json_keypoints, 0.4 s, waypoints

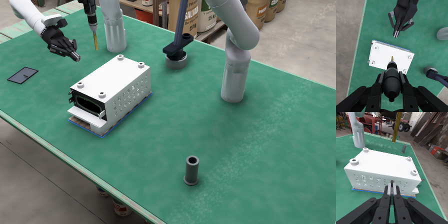R 419 -188 175, -1 91 -42, 97 10 20, 2. L 400 -73 401, 1 0 -100, -94 -34 0, 29. Camera 1078 749 826, -61 -45 -65, -60 80 1
{"right": {"points": [420.4, -297.3, 225.6, 408.5, -189.4, 173.3, 429.5, -187.2, 177.6]}, "left": {"points": [399.2, -73.1, 521.3, 376.7, -81.6, 401.1, 423.1, -64.7, 401.4]}}

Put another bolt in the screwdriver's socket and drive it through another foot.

{"right": {"points": [403.5, -228.3, 211.7, 393.2, -110.3, 189.7, 413.2, -110.2, 190.3]}, "left": {"points": [399.3, -73.1, 521.9, 390.5, -76.5, 401.9, 409.3, -69.6, 402.0]}}
